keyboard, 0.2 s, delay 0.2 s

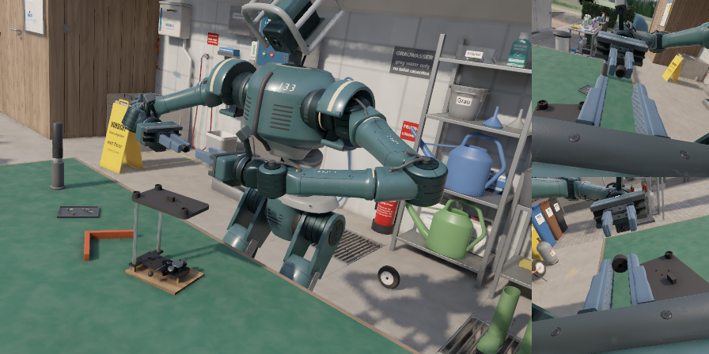R -173 289 1085, 73 12 -67, -67 0 -74, 17. L -102 278 1015, -73 0 68, 68 1 73, 30. Base. Camera 1348, 4 30 95, 99 -13 0

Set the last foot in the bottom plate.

R> d6 r1 s6 l1 x3 L> a5 w5
